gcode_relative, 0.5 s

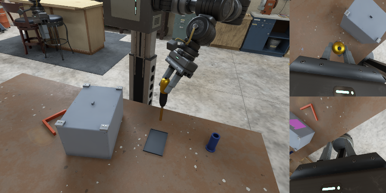R 470 -332 358, 11 21 -97, -19 -96 -23, 39. L 578 488 363, 37 -30 -88, -64 -77 0, 34. Base. Camera 1058 660 678, -72 -38 -58, -50 87 5

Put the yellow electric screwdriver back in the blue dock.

T2 G91 G1 X-61.2 Y90.5 Z-33.4 A-0.1 B-0.1 C-3.4 S0.0
